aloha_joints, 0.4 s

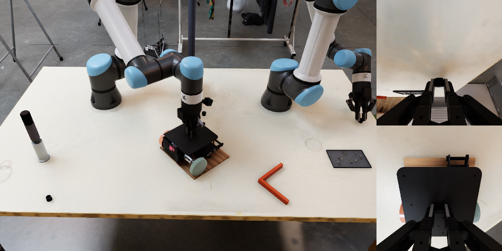R joints 36 14 107 121 90 -95, 420 6 131, 0 0 -100, 76 65 0, 17. L joints -116 4 145 128 54 -122, 194 773 34, 65 0 -76, 0 100 0, 18. Camera 1334 13 937, -76 -2 -65, -2 100 0
[-2.023, 0.062, 2.531, 2.235, 0.950, -2.136, 0.21, 0.626, 0.253, 1.865, 2.119, 1.571, -1.650, 0.20]

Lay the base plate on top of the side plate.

[-1.845, 0.002, 2.529, 2.407, 1.157, -1.873, 0.00, 0.620, 0.260, 1.879, 2.142, 1.574, -1.658, 0.00]
